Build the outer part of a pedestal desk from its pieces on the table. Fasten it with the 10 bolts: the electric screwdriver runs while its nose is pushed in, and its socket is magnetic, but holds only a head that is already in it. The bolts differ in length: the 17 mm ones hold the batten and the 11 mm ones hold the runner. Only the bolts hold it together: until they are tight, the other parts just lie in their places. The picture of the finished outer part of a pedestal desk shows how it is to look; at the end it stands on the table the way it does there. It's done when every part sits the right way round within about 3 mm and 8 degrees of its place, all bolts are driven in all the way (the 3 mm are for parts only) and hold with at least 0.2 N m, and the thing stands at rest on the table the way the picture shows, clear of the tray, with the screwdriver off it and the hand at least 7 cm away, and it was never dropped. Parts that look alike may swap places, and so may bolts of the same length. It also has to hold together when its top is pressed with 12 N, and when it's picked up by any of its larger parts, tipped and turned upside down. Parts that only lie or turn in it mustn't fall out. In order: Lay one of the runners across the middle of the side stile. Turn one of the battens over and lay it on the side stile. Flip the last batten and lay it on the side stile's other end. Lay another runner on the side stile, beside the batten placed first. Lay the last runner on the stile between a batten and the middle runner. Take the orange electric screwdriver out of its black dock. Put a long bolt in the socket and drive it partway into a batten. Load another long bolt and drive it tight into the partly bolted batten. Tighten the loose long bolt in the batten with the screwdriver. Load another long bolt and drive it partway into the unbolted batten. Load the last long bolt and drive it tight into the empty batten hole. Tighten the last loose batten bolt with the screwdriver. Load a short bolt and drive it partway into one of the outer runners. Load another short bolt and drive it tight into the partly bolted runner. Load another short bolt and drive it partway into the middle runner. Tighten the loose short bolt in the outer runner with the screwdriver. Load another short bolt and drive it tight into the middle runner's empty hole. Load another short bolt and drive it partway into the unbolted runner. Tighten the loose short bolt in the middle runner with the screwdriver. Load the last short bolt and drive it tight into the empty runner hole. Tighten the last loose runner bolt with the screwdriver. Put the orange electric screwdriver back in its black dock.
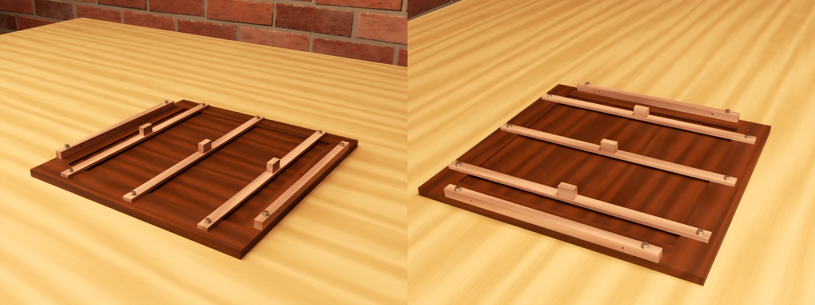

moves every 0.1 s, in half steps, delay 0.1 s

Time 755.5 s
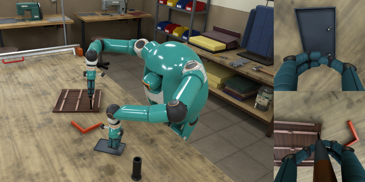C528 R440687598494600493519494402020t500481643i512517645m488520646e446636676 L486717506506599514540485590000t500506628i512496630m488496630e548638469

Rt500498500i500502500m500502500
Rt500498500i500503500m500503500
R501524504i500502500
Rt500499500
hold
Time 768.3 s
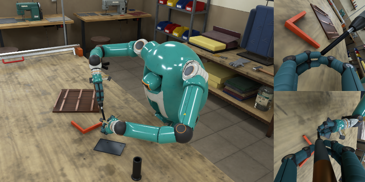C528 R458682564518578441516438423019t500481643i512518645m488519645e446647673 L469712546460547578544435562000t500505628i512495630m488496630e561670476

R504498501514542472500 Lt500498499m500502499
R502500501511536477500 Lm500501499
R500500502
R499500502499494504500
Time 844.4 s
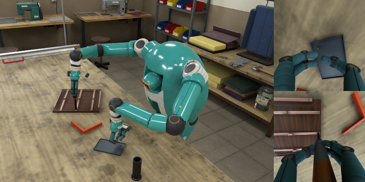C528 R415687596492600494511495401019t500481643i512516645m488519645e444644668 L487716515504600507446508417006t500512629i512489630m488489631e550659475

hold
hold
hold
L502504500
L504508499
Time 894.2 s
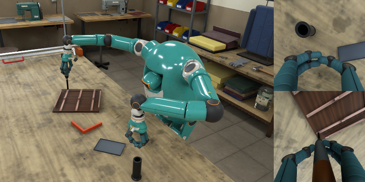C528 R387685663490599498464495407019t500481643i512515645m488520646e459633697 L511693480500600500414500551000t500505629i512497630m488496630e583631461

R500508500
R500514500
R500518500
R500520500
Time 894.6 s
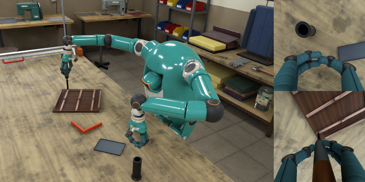C528 R387686663490599498464495407019t500481643i512515645m488520646e460634697 L511693480500600500414500551000t500505629i512497630m488496630e583631461

R500520500
R500524500
R500526500m500476490
R500526502m500477491
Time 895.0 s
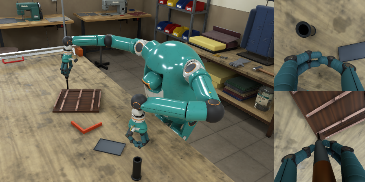C528 R387686663489599498464495407018t500481643i512515645m488519645e460634697 L511693480500600500414500551000t500505629i512497630m488496630e583631461

hold
R499526502
hold
hold
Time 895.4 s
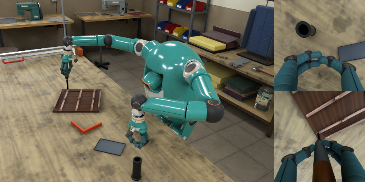C528 R387686663489599498464495407018t500482643i512515645m488520645e460634697 L511693480500600500414500551000t500505629i512497630m488496630e583631461

R500526500e500522500
R500528500
hold
R499528502 L496496501
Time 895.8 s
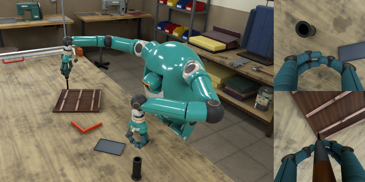C528 R387687663489599498464495407018t500482643i512515645m488520645e459636697 L511693480500600500414500551000t500505629i512497630m488496630e583632461

hold
hold
R500530500
hold
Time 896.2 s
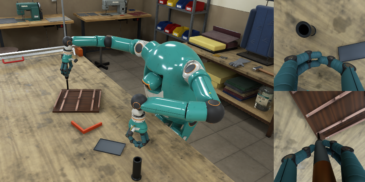C528 R387687663489599498464495407018t500482643i512515645m488520645e459636697 L511693480500600500414500551000t500505629i512497630m488496630e583631461

hold
hold
hold
hold
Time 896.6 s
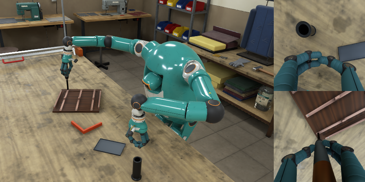C528 R387687663489599498464495407018t500482643i512515645m488520645e459636697 L511693480500600500414500551000t500505629i512497630m488496630e583631461

hold
hold
R499530502
hold
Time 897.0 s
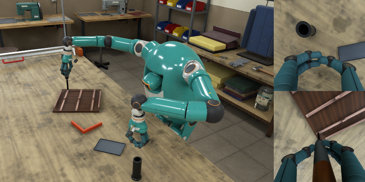C528 R387687663489599498464495407018t500482643i512515645m488520645e459636697 L511693480500600500414500551000t500505629i512497630m488496630e583631461

hold
hold
R500530500
hold
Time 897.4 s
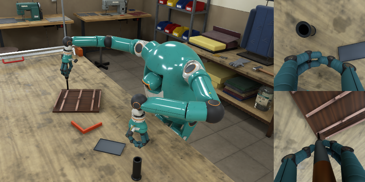C528 R387687663489599498464494407018t500482643i512515645m488520645e459636697 L511693480500600500414500551000t500505629i512497630m488496630e583631461

hold
hold
hold
R500530502
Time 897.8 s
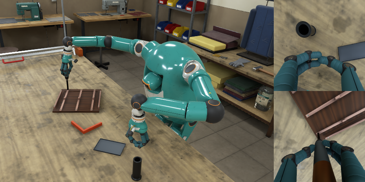C528 R387687663489599498464495407018t500482643i512515645m488520645e459636697 L511693480500600500414500551000t500505629i512497630m488496630e583631461

hold
hold
R498530500
hold
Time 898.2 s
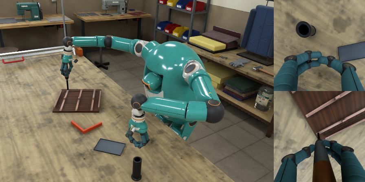C528 R387687663489599498464494407018t500482643i512515645m488520645e459636697 L511693480500600500414500551000t500505629i512497630m488496630e583631461

hold
hold
hold
hold
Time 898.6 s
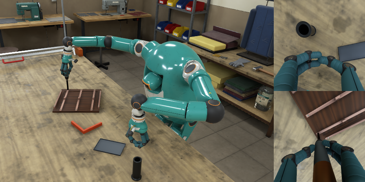C528 R387687663490599498464494407018t500481643i512515645m488520646e459636697 L511693480500600500414500551000t500505629i512497630m488496630e583631461

hold
R499530502
hold
hold
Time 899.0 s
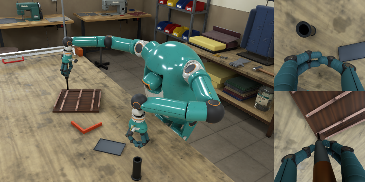C528 R387687663490599498464494407018t500482643i512515645m488520646e459636697 L511693480500600500414500551000t500505629i512497630m488496630e583631461

hold
hold
hold
hold
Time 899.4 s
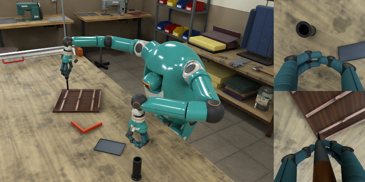C528 R387687663490599498464494407018t500482643i512515645m488520646e459636697 L511693480500600500414500551000t500505629i512497630m488496630e583631461

hold
hold
hold
hold
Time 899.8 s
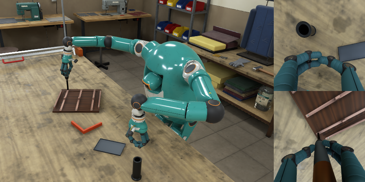C528 R387687663490599498464494407018t500482643i512515645m488520646e459636697 L511693480500600500414500551000t500505629i512497630m488496630e583631461

hold
hold
hold
hold
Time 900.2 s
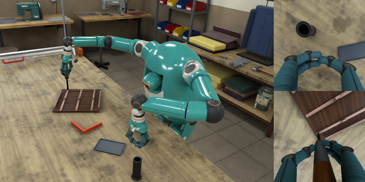C528 R387687663490599498464494407018t500482643i512515645m488520646e459636697 L511693480500600500414500551000t500505629i512497630m488496630e583631461

hold
hold
hold
hold
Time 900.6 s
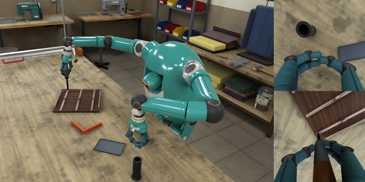C528 R387687663490599498464494407018t500482643i512515645m488520646e459636697 L511693480500600500414500551000t500505629i512497630m488496630e583631461

hold
hold
hold
hold
